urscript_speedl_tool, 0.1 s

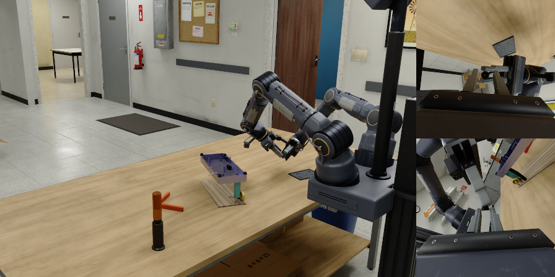R 373 629 1885, -45 0 -89, -44 87 22, 17. L 347 618 1878, 69 70 18, -1 -25 97, 32. Base. Camera 793, 0 28 96, 100 -1 0

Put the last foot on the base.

speedl(in_tool([0.000, 0.000, 0.000, 0.00, 0.00, 0.00]), a=5) # right
rq_move(221) # right
speedl(in_tool([0.000, 0.000, 0.000, 0.00, 0.00, 0.00]), a=5) # left
rq_move(182) # left
set_base([0.000, 0.000, 0.00])
